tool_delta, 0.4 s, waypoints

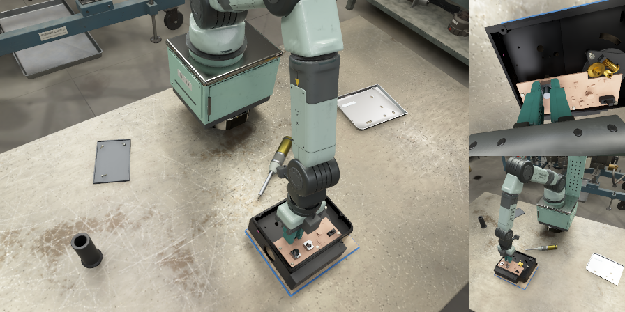R 193 744 342, 3 99 -10, 84 3 55, 15. Camera 829, 6 80 60, 100 -8 0

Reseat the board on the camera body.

R500500500500500500485
